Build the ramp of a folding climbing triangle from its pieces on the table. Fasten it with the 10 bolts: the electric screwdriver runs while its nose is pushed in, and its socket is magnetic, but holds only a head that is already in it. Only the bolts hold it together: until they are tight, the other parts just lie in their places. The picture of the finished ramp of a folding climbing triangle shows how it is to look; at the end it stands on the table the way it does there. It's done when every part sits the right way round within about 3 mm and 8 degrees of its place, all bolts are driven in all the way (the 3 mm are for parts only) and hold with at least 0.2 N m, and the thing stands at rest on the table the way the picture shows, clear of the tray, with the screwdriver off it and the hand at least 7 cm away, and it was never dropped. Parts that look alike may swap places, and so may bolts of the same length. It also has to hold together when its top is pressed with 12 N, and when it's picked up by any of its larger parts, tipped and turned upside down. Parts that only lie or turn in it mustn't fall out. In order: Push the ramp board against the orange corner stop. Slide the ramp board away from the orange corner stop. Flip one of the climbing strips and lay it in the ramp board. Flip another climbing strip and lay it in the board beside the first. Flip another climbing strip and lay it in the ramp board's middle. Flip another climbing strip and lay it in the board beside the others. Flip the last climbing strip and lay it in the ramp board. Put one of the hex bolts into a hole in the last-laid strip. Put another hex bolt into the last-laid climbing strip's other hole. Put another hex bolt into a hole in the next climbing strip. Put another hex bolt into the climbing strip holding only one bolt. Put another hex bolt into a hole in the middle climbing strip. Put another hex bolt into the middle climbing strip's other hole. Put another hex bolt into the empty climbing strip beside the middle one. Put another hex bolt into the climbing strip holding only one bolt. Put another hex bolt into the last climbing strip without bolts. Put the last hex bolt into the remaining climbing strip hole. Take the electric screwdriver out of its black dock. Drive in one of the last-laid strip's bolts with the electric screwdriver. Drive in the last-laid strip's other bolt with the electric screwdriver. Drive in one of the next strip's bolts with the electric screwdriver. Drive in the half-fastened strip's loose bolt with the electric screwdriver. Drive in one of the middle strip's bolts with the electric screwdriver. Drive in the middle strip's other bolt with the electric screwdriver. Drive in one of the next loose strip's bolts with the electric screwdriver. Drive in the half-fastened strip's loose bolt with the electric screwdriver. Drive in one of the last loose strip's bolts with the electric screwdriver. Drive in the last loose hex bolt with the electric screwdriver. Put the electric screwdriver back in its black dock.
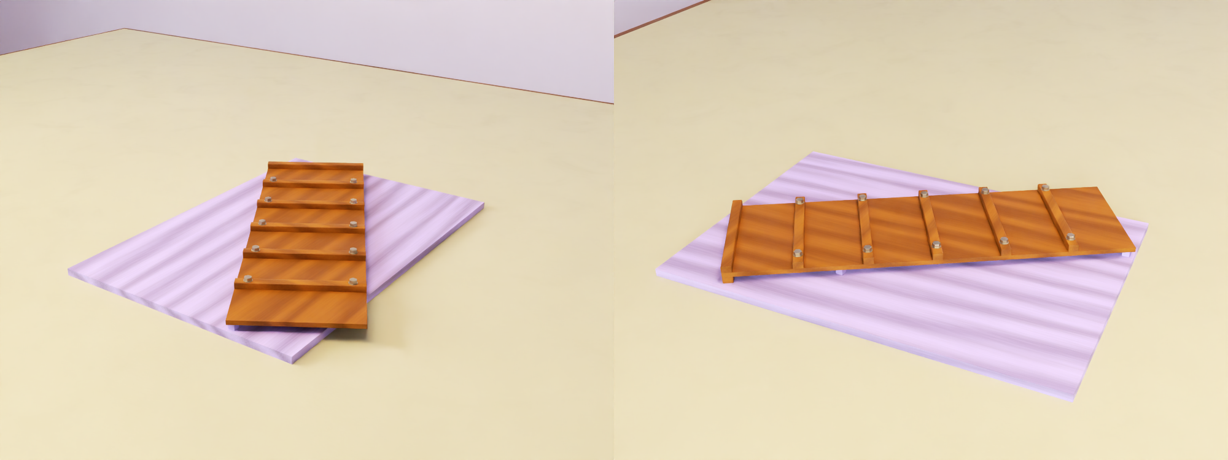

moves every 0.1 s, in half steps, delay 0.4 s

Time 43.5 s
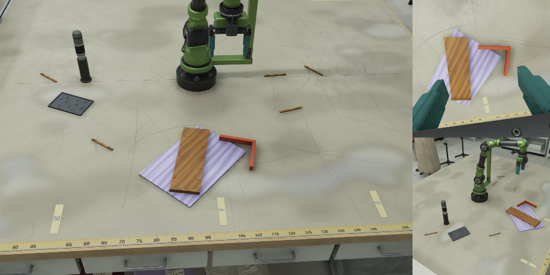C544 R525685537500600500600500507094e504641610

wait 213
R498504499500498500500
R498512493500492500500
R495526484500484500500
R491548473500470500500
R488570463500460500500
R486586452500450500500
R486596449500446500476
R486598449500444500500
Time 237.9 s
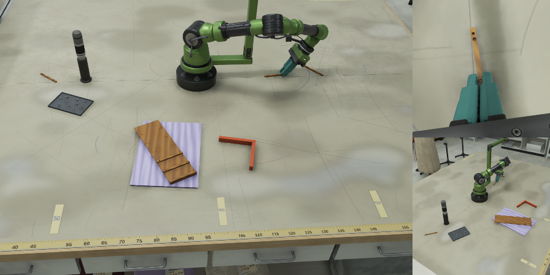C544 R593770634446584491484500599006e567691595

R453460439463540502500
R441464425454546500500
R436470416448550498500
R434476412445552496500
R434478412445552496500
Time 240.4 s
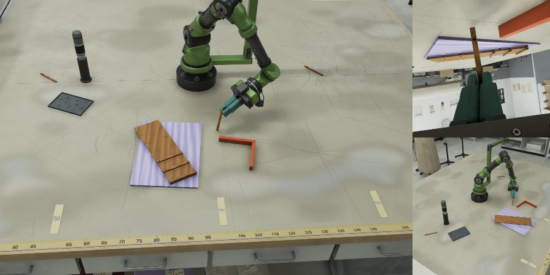C544 R524751543425542449557503418006e525661577

R544528528537500448500
R538526526540498445500e403480486
R532528524541498443500
R527532521539500442500
R525536517538500444500
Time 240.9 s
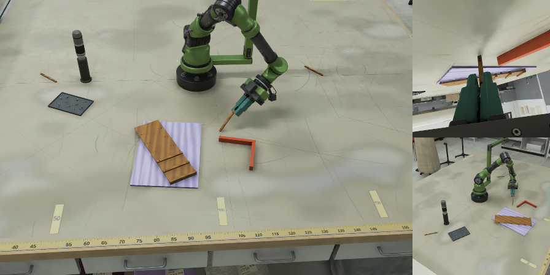C544 R537758551437565457556500417007e524663574

R520536513537500448500e393536469
R516534509531500456500
R510530507525500464500
R505522504515498477500
R502514501508500486514
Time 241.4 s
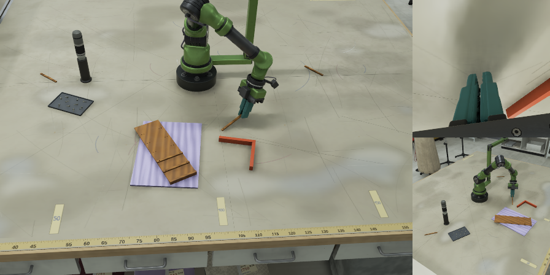C544 R545766557480597486556500417007e498661570

R502506501505500494506
hold
hold
R497502500499500502507
R492500494
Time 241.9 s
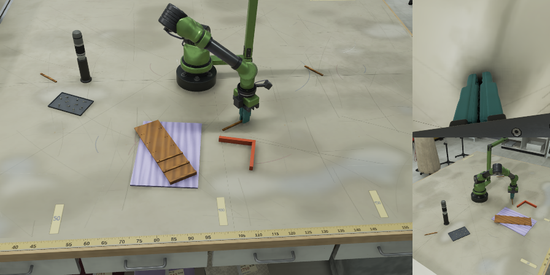C544 R547772558504600502556500417006e481670565

R481500488499500504500
R469500479498500506500
R461498472495500506500e479496511
R459500471
R464504475
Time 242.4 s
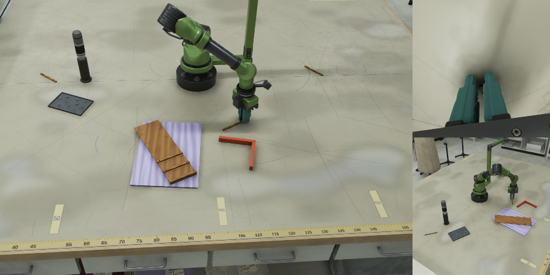C544 R546772557504600502556500417015e480670565

R475506483
R488504493499500502500
hold
R495504496
hold
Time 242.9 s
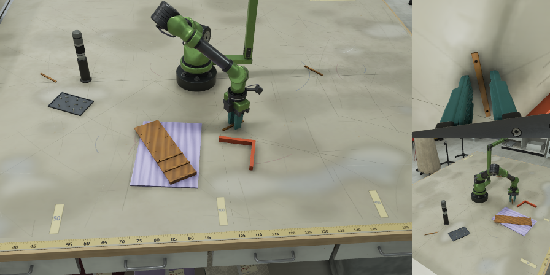C544 R536772551501600500556500417026e475670567

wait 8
R498504499500500500474
hold
hold
R498498499
R498492499
R491478496501500498500
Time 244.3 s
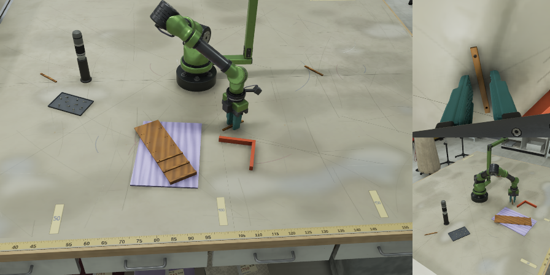C544 R535772550500600500556500417026e474670568

R481466488502500494500
R463460476504502488500
R444460468505502484500e424506547
R429466458505502481500
R418474453503504480500
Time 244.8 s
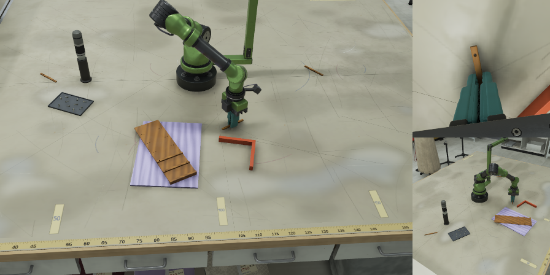C544 R534770550500600500556500417006e473668570

R410480449502504481500e447508550
R410486449500504487500e495470546
R409488448496504495500e526452532
R407490447493504502500e527464518
R407496447496502509500e527478501
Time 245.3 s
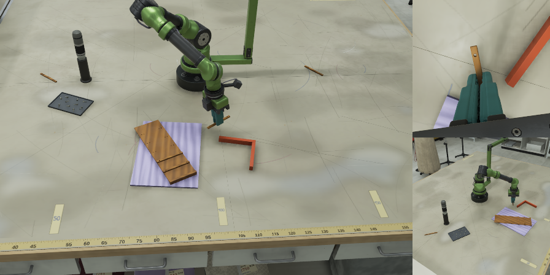C544 R519760541516599504554494416006e454670582

R409502448496502515500e535482487
R412508450497504520500e541486476
R415514453499504524500
R432518461500502523500
R449522471499502517500
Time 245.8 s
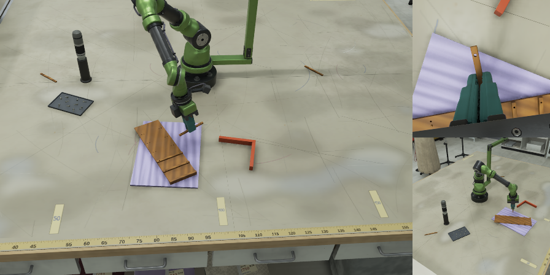C544 R494757527520598501550490414006e456663589

R469520484500502510500
R488514493501500506500
R497508498
hold
hold
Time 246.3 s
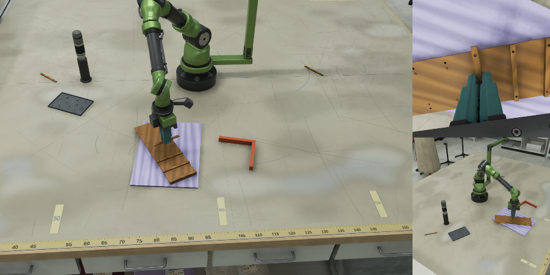C544 R474761516502600500549499413006e462664582

hold
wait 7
R500504500
R500510500
R502516501
R502518501
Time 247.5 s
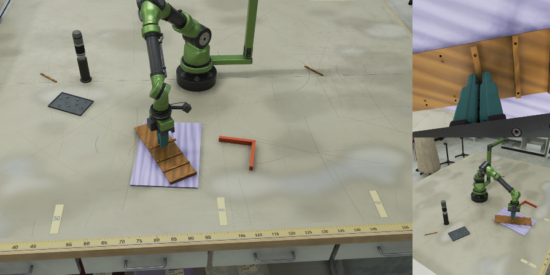C544 R472763515500600500549500413006e462665580

R501518498
R501516498
R500510500
R500506500
hold
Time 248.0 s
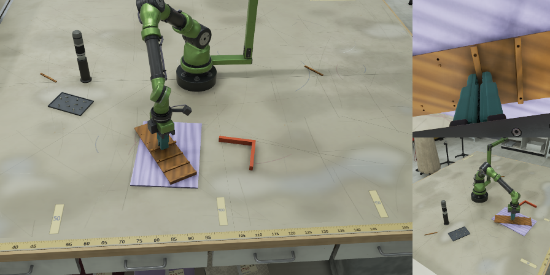C544 R473767515500600500549500413006e462666579

R502504501
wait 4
R502504501500500500514
R502504501500500500509
R500502500
hold
hold
hold
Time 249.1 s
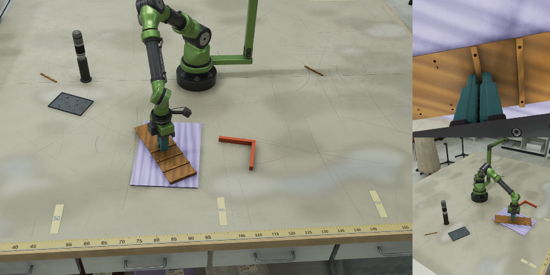C544 R472768515500600500549500413006e462667578

hold
R500500500
hold
hold
hold
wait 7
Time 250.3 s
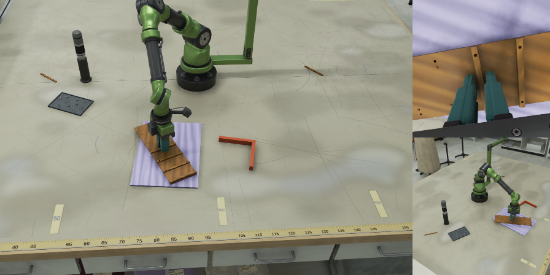C544 R472768515500600500549500413015e462667578

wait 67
R500494500
R504486501500498500500
R517476501501492498500
R533472503500482497500
R560472503498468496500
R581476506496456495500
R600482508496448492500e511494498
R610488508494444491500
R612492512493440492500
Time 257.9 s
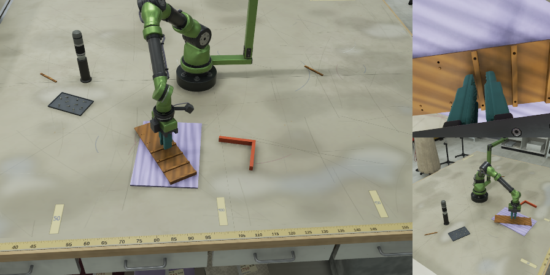C544 R476764515501600500555499416015e463665580

R611494517492438494500e517502485
R609494523492438494500
R608494527490438493500
R607494531488436493500
R607494534488436493500e517506485
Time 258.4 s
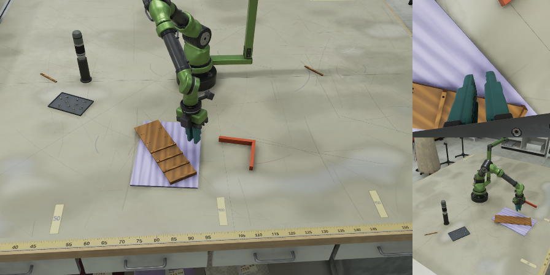C544 R502759517508600497587492452015e468662579

R606494538486436492500
R604494542485434493500
R602494545482432494500
R599494548481432495500e530506480
R598494552479432494500
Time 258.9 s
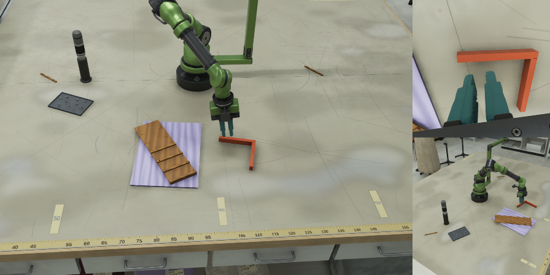C544 R531758524516599494598485510015e473663575

R596494556478432496525
R594496559475430496500
R593498563474428495500e547504485
R589498568472428497500
R585498570470428497500
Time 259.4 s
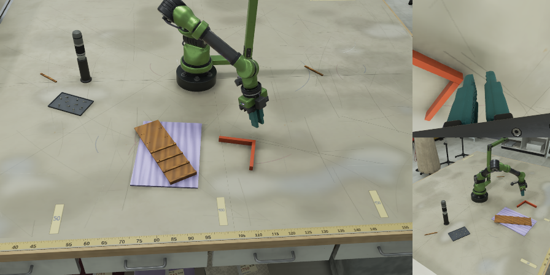C544 R559756537525596491572487568015e481664570

R581498575468428499500e560496501
R579498581466426499500
R577500584464426498500
R571502585463426499500e571494516
R570502586460426500500
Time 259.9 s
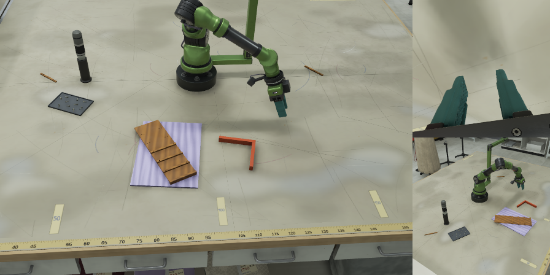C544 R583756554535593487514508599040e495664567

R568502589457426500500
R562502593454426500500e576496535
R558502595452428501500
R552504597450428502500
R546504601449430504500
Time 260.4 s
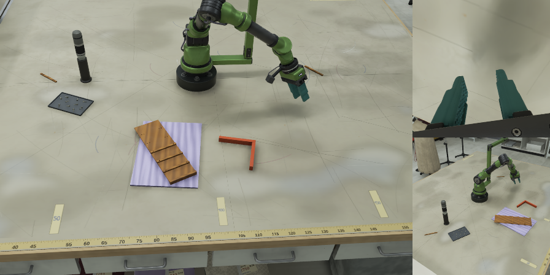C544 R604756576545588484449540576040e514662571

R540506603448430503500
R536508605445430503500
R527508606444432505500e562508567
R520510609444434505500
R512512610441436505500e558526556
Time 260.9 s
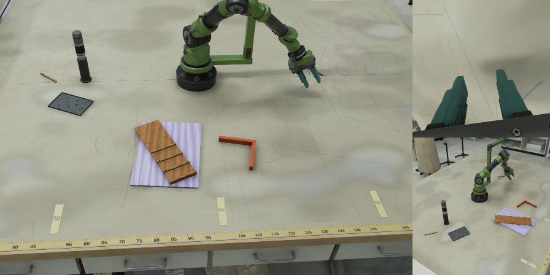C544 R619757602555581480418557505040e535661583

R506512608441440505500e558540542
R502510597445446506500e554546531
R499508580454454505500e552558512
R499508557468468503500e543560493
R500506533480482503500e531550489
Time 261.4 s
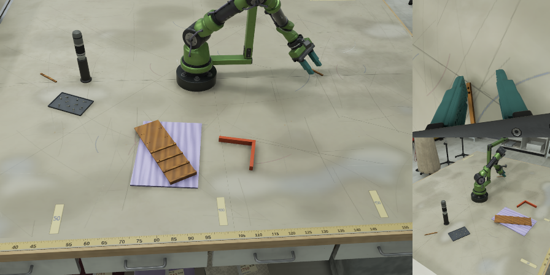C544 R626759630565572477437535430040e551664601

R501502516490492500500
hold
R500500500500498500500
hold
hold
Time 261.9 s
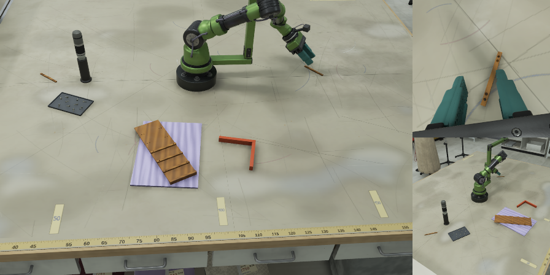C544 R626762649570567476466501406040e564678604

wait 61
R500502500500500500488
R499506502e505512496
R497512500500500500483
R496520499e511522496
R493528500e515528494
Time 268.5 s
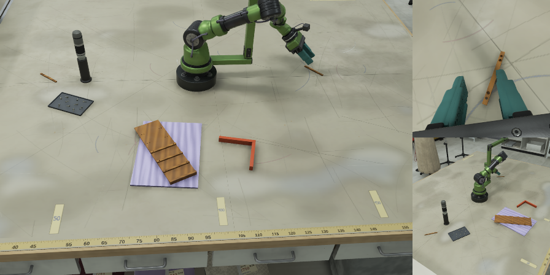C544 R626762650571567476468500405040e564678604

R494526501
R496522499e511524496
R500516500
R500510500
hold
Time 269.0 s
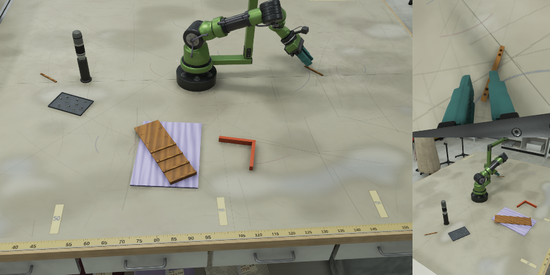C544 R625766650571567476468500405023e566683602

hold
R500502500500500500477
hold
hold
hold
hold
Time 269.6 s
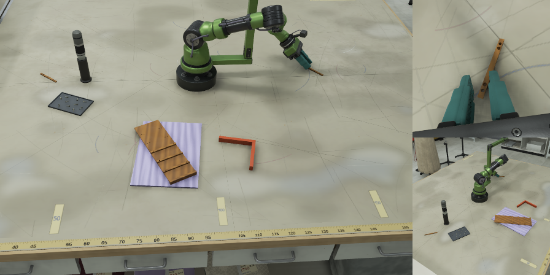C544 R625769650571566476468500405023e568686602

hold
hold
hold
hold
hold
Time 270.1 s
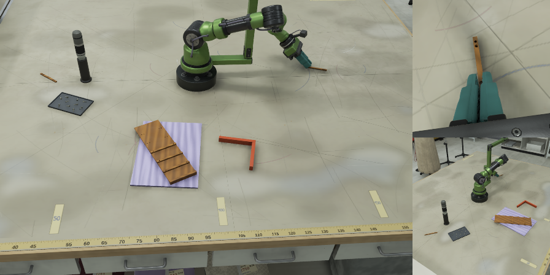C544 R625769650571566476468500405006e568686602

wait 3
R500498500
R498492499
R495478494509504502500
R488466486520506500500
R477462470537508501500e458496407
R466460456554512501500
R456460442570516501500e400512351
R450462434580518501500e366508355
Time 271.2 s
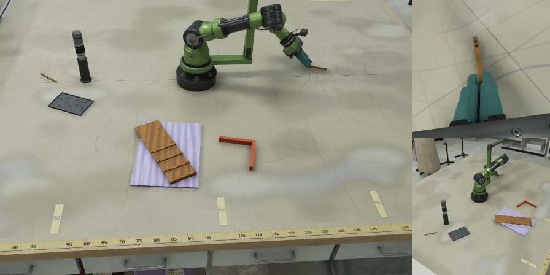C544 R624766649570568478466504406006e567685600

R445468430584518502500e343538360
R443474429586520500500
R440474427584522499500
R437474424582524497500
R440478427574522499500
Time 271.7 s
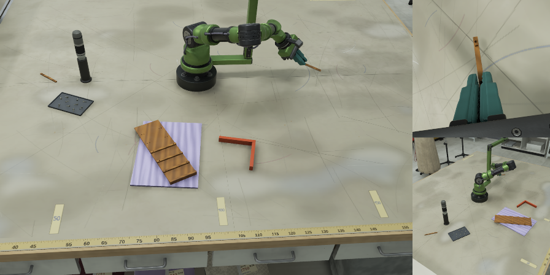C544 R613756635569571511455554429006e544685568

R447484434562520502500e346552504
R451488440552518504500
R456492446544518506500e401470528
R462494448535518507500
R465496451532516507500e420538529
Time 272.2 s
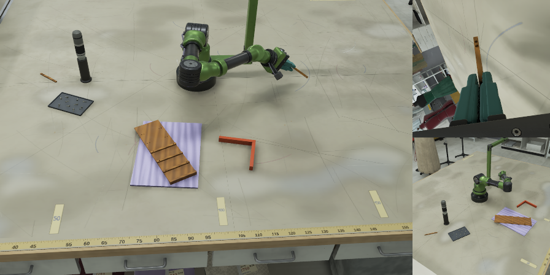C544 R597749616576550542448585493006e495710546

R460494447534516511500
R447494434541522522500
R437498421547526531500
R432504415547526541500
R430508414544526548500
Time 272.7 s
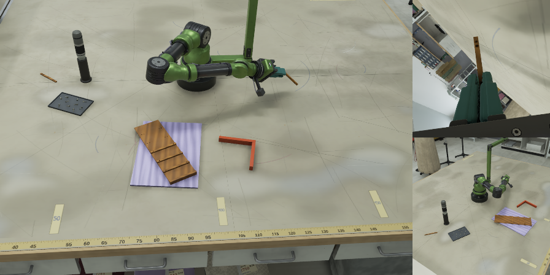C544 R585747602581537545446578533006e467713553

R430512414543526553500
R432516418541522552500
R432520428536516542500
R435522437527512531500
R437524447514508518500
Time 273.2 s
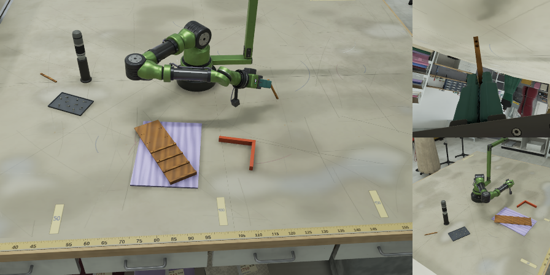C544 R568747580578546542440536571006e447718566

R441526455503502512500
R445526460493500520500
R447526464481500531500
R451532468470500545500e520414507
R456534472464500553500
